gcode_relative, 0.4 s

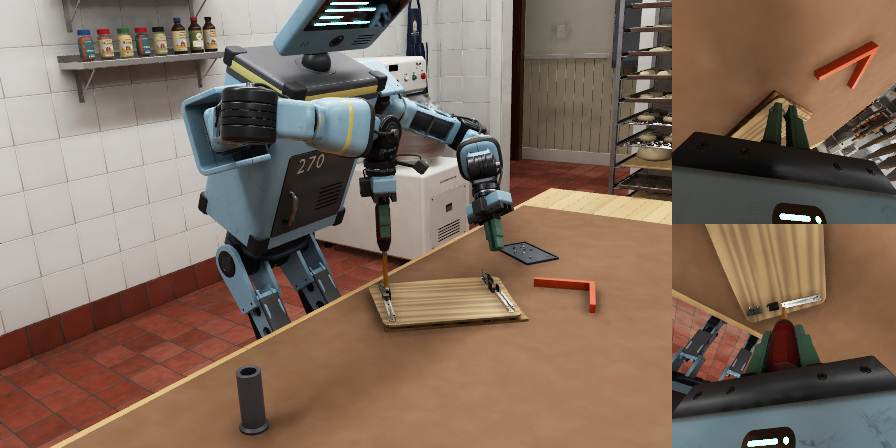R 385 -130 948, 0 1 -100, 70 -72 0, 31. L 486 184 837, 43 -44 -79, 85 -8 51, 8. Base. Camera 1174 -1157 1352, -64 71 -29, 75 65 -6

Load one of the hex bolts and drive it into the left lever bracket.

T1 G91 G1 X0.0 Y0.0 Z0.0 A0.0 B0.0 C0.0 S0.4
T2 G91 G1 X14.8 Y51.5 Z-11.6 A3.8 B20.4 C28.9 S8.9
